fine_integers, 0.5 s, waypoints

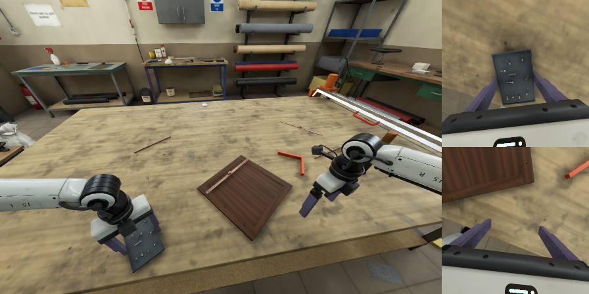R 496 -264 835, 0 0 -100, 59 -81 0, 128. L 292 311 780, 0 0 -100, 77 -64 0, 96. Base. Camera 155 17 1318, 77 15 -62, 20 -98 0
49584,-26360,83464,29837,9789,24,12800,29177,31107,77987,28419,13331,-63,9576,0,0,0

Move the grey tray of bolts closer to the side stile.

49558,-26391,83468,29843,9788,32,12800,29232,31177,77605,28417,13333,-51,8574,4,10,5
